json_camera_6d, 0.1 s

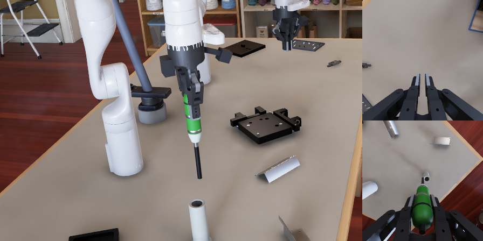R 23 -32 1195, 11 89 45, 27 40 -87, 31. L 378 -273 1984, 12 89 44, -83 33 -45, 10. Camera 851, -12 -89 -44
{"right": {"position": [0.023, -0.032, 1.195], "rotation": [0.956, -0.216, 0.200, 0.274, 0.405, -0.872], "gripper": 0.031}, "left": {"position": [0.378, -0.273, 1.984], "rotation": [0.551, 0.311, -0.774, -0.826, 0.333, -0.454], "gripper": 0.010}}

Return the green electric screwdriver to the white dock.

{"right": {"position": [0.016, 0.000, 1.187], "rotation": [0.940, -0.235, 0.249, 0.325, 0.390, -0.862], "gripper": 0.000}, "left": {"position": [0.378, -0.273, 1.984], "rotation": [0.551, 0.311, -0.774, -0.826, 0.333, -0.454], "gripper": 0.010}}
